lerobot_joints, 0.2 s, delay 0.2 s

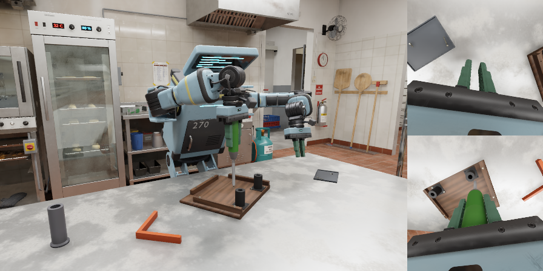R joints 124 24 -75 61 86 -105 18, 642 -201 242, 0 3 -100, 33 -94 -3, 33. L joints 123 53 -98 113 76 -71 -128, 536 234 116, 30 -9 -95, -19 -98 3, 15. Torso joints 366. Base. Camera 1323 -665 421, -87 45 -19, 46 89 -1
{"right_j1.pos": 123.9, "right_j2.pos": 23.7, "right_j3.pos": -74.8, "right_j4.pos": 60.7, "right_j5.pos": 86.2, "right_j6.pos": -105.3, "right_j7.pos": 18.0, "right_grip.pos": 30, "left_j1.pos": 122.9, "left_j2.pos": 53.3, "left_j3.pos": -97.7, "left_j4.pos": 113.3, "left_j5.pos": 76.2, "left_j6.pos": -71.4, "left_j7.pos": -127.8, "left_grip.pos": 14, "t1.pos": 366.3, "forward.pos": 0.0, "left.pos": 0.0, "turn_left.pos": 0.0}

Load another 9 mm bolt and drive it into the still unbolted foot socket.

{"right_j1.pos": 120.3, "right_j2.pos": 24.6, "right_j3.pos": -75.7, "right_j4.pos": 62.7, "right_j5.pos": 83.5, "right_j6.pos": -102.4, "right_j7.pos": 18.6, "right_grip.pos": 21, "left_j1.pos": 120.6, "left_j2.pos": 56.9, "left_j3.pos": -96.8, "left_j4.pos": 99.7, "left_j5.pos": 83.8, "left_j6.pos": -77.5, "left_j7.pos": -125.3, "left_grip.pos": 9, "t1.pos": 366.4, "forward.pos": 0.0, "left.pos": -0.1, "turn_left.pos": 0.0}
